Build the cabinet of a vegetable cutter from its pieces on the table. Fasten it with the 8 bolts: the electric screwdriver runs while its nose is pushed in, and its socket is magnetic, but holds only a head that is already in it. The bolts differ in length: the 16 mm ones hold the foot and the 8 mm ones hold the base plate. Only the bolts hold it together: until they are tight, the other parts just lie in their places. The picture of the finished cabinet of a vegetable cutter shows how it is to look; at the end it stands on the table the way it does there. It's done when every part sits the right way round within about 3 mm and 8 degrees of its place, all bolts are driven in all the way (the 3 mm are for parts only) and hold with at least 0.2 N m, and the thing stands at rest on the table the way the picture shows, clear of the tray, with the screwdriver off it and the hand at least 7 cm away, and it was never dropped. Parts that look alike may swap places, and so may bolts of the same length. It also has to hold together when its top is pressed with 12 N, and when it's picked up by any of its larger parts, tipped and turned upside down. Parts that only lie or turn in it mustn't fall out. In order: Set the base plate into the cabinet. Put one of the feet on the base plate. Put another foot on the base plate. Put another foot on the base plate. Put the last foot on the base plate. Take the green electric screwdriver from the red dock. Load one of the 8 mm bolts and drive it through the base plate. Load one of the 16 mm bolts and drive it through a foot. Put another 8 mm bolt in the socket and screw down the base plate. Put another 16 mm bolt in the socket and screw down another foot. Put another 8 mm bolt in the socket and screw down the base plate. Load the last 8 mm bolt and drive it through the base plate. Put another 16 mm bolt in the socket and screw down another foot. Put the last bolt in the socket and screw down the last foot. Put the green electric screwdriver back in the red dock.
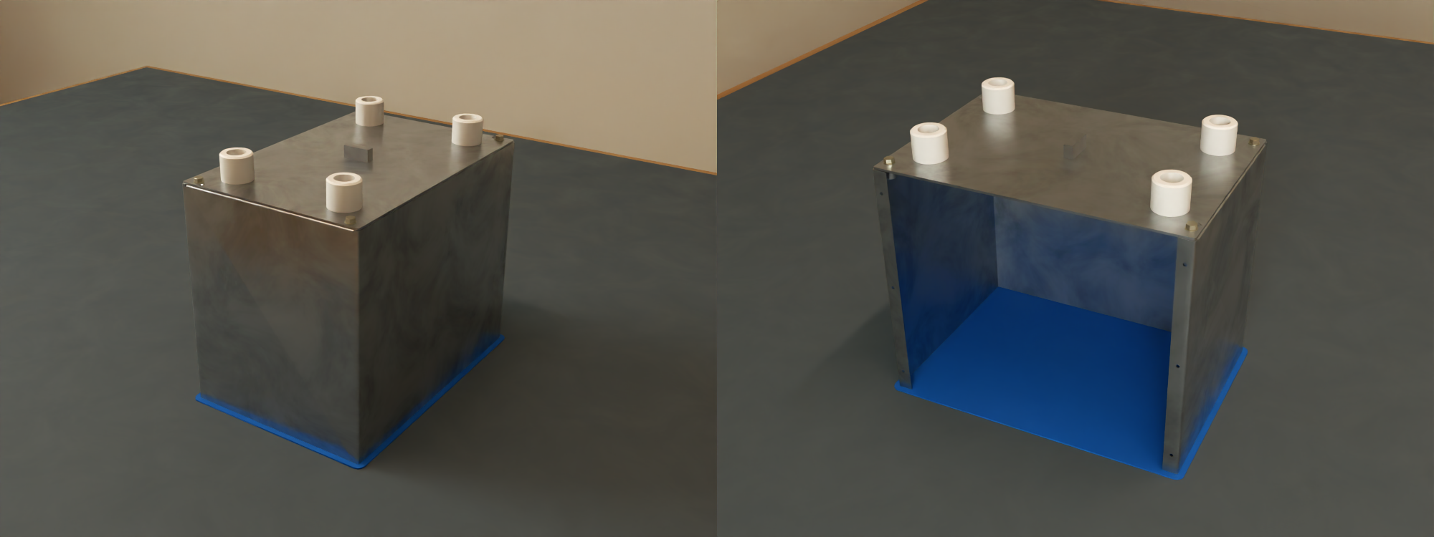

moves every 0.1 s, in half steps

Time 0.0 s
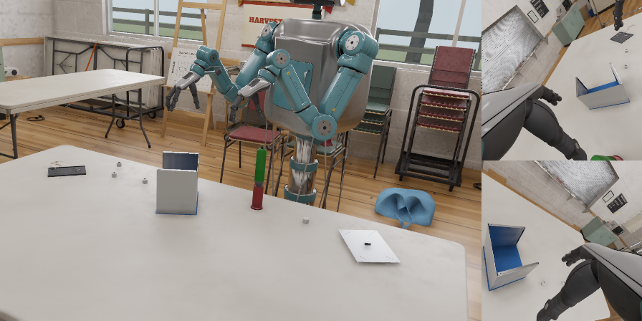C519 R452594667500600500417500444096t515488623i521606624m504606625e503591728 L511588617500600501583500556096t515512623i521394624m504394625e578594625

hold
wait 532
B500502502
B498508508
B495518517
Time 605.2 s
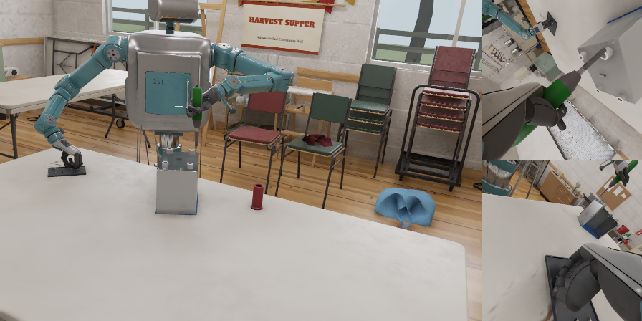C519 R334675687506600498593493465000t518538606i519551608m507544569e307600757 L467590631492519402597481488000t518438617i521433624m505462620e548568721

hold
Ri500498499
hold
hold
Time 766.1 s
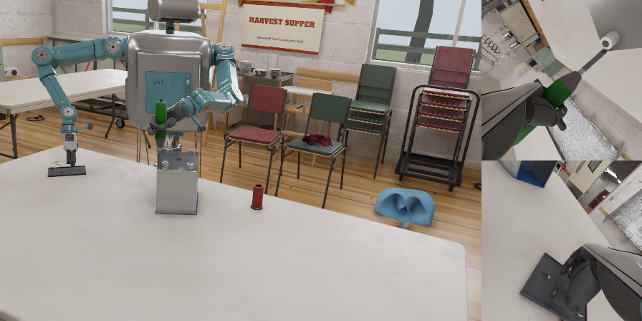C519 R335669682501600500523500403003t518534607i518560608m506544574e291567738 L441595583491519402598485488000t518438617i521433624m505462620e494586692

hold
L496498496
L499498494
L502498496
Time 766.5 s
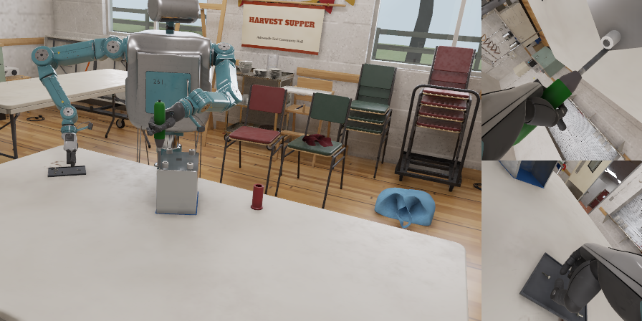C519 R335669682501600500523500403003t518534607i518560608m506544574e291567738 L440595582491519402598484488000t518438617i521433624m505462620e493586692

L504498500
L502498504
hold
hold
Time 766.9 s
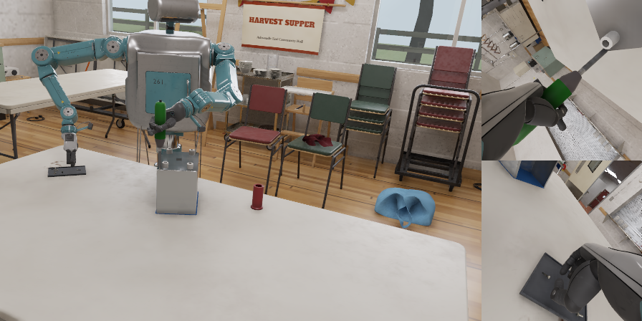C519 R335669682501600500523500403003t518534607i518560608m506544574e291567738 L441596582491519402598484488000t518438617i521433624m505462620e494586692

hold
hold
Le482512504
hold
L500500500
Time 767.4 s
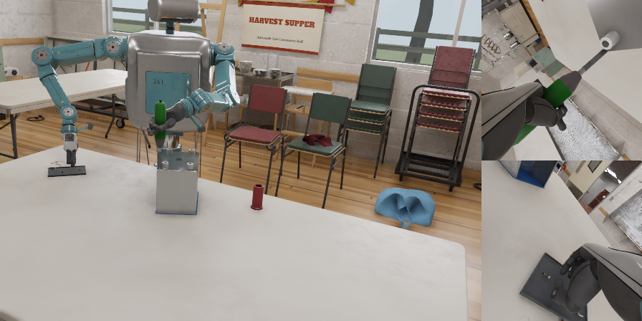C519 R335669682501600500523500403003t518534607i518560608m506544574e291567738 L441596583491519402598485488000t518438617i521433624m505462620e491588693

hold
hold
hold
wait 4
L500504500
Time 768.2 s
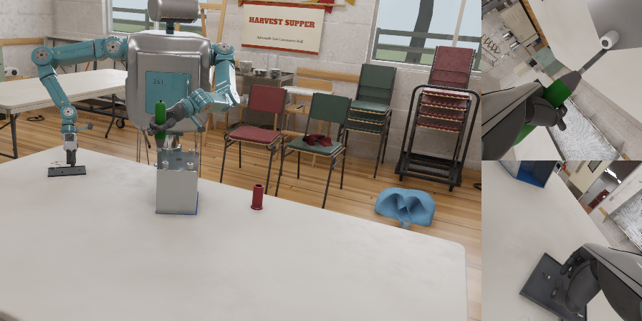C519 R335669682501600500523500403003t518534607i518560608m506544574e291567738 L441596582491519402598484488000t518438617i521433624m505462620e491588693

L500506500
L500506502m501505496
L500508502
L500510500m501504497
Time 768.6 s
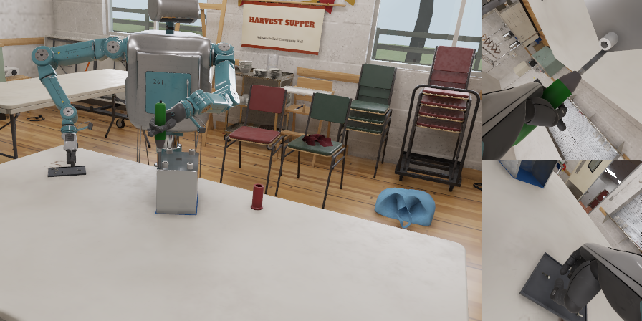C519 R335669682501600500523500403003t518534607i518560608m506544574e291567738 L441597583491519402598485488000t518438617i521433624m505463618e491588693

Lm500502499
L500508500t505484490m500502500
hold
Lm500504498
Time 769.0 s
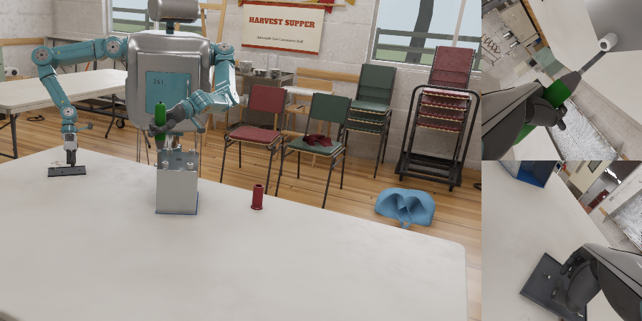C519 R335669682501600500523500403003t518534607i518560608m506544574e291567738 L441597582491520402598485488000t518438617i521433624m505461620e491588693

L500508500
L500510500m501505497
hold
hold
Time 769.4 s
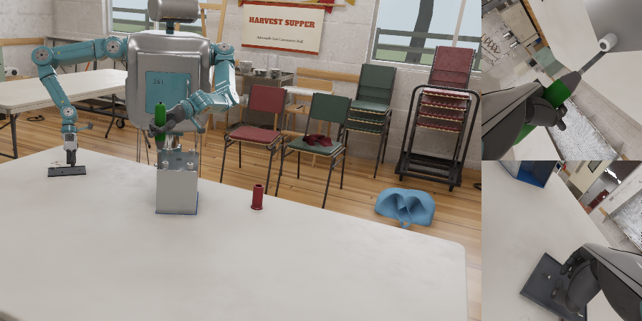C519 R335669682501600500523500403003t518534607i518560608m506544574e291567738 L441597582491520402598485488000t518438617i521433624m505462620e491588693

Lm500503498
hold
hold
L500510502m500505497
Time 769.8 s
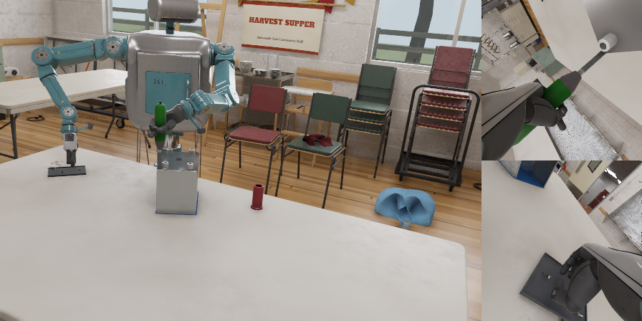C519 R335669682501600500523500403003t518534607i518560608m506544574e291567738 L441597582491520402598485488000t518438617i521433624m505462619e491588693

hold
hold
hold
hold
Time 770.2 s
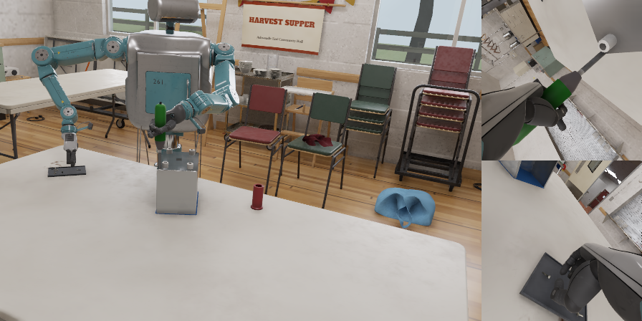C519 R335669682501600500523500403003t518534607i518560608m506544574e291567738 L441597582491520402598485488000t518438617i521433624m505462619e491588693

hold
L500510500
hold
hold
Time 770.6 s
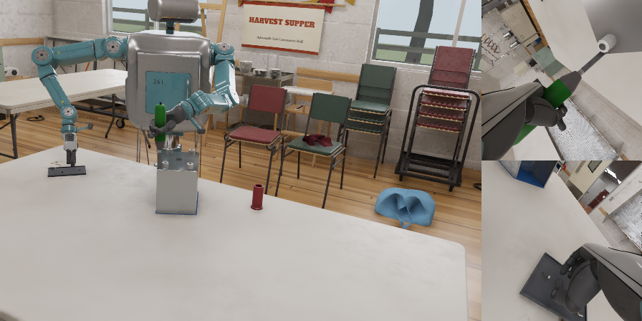C519 R335669682501600500523500403003t518534607i518560608m506544574e291567738 L441598582491520402598485488000t518438617i521433624m505462619e491588693

hold
hold
hold
hold
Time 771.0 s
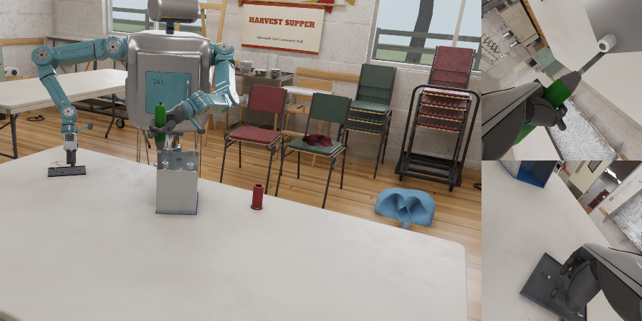C519 R335669682501600500523500403003t518534607i518560608m506544574e291567738 L441598582491520402598485488000t518438617i521433624m505462619e491588693

hold
Lm500504498
hold
Le489512505
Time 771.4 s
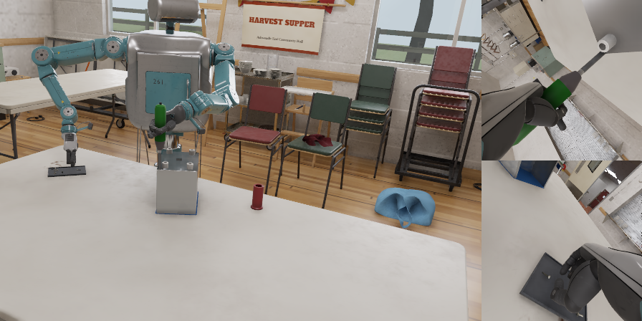C519 R335669682501600500523500403003t518534607i518560608m506544574e291567738 L441598582491520402598485488000t518438617i521433624m505462620e491588693

hold
hold
hold
L502504500
L500490500
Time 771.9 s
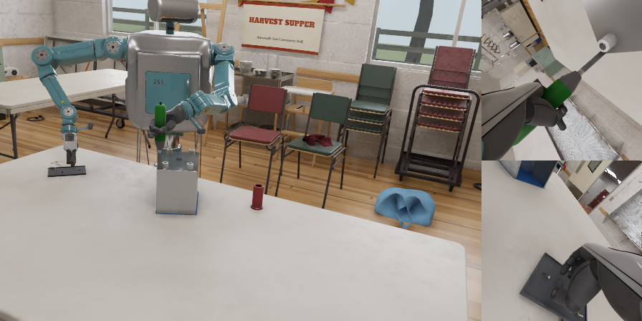C519 R335669682501600500523500403003t518534607i518560608m506544574e291567738 L441597582491520402598485488000t518438617i521433624m505462620e489589693

L500474500
L500460500
L500454502
L500474502
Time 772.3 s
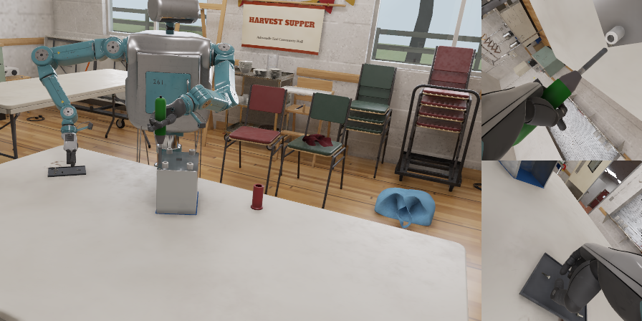C519 R335669682501600500523500403003t518534607i518560608m506544574e291567738 L441591582491519402598484488000t518438617i521433624m505462620e490588692

hold
hold
hold
hold
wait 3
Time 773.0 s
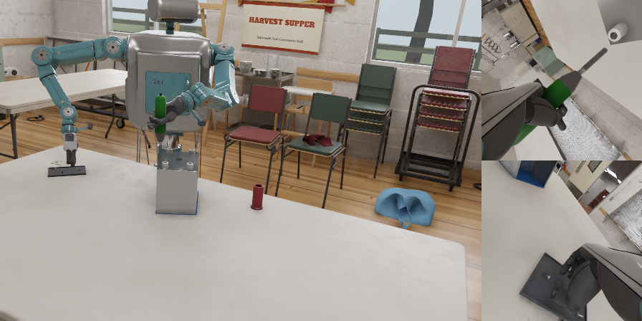C519 R335669682501600500523500403003t518534607i518560608m506544574e291567738 L441590582491519402598484488000t518438617i521433624m505462620e491587692

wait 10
Lm501505497
hold
hold
Lm500503499
Lm500502499
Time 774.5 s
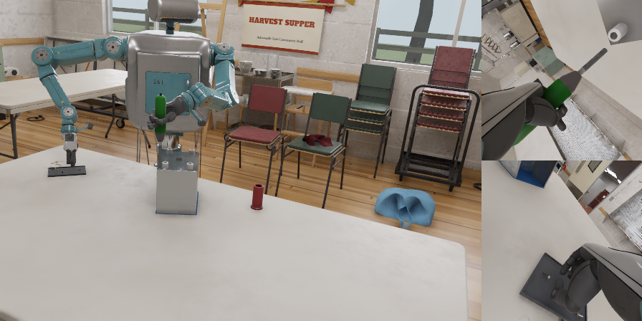C519 R335669682501600500523500403003t518534607i518560608m506544574e291567738 L441590582491519402598484488000t518438617i521433624m505462620e490587692

Lm500503499
Lm501505497
hold
hold
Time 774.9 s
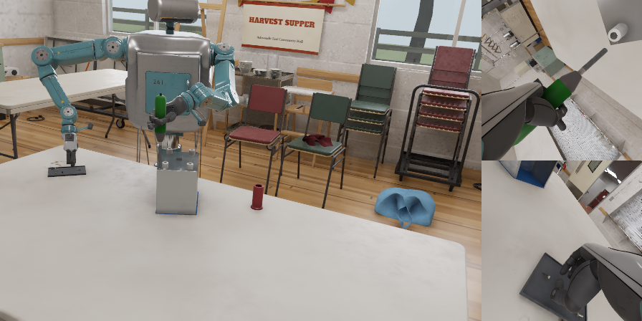C519 R335669682501600500523500403003t518534607i518560608m506544574e291567738 L441590582491519402598484488000t518438617i521433624m505462620e490587692

Lm500504498
Lm500503498
hold
Lm501505497
